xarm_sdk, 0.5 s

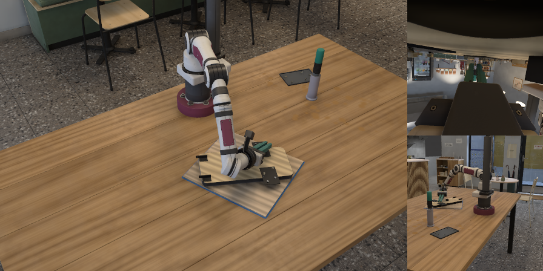R 391 30 56, -33 89 -33, -94 -35 -1, 6. Camera 1183 -754 1045, -63 42 -65, 55 83 0
arm.set_servo_cartesian([390.7, 30.3, 55.6, -178.8, 70.7, -68.5])
arm.set_gripper_position(64)

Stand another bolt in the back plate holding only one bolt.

arm.set_servo_cartesian([391.3, 29.3, 52.2, -179.4, 70.3, -69.3])
arm.set_gripper_position(0)
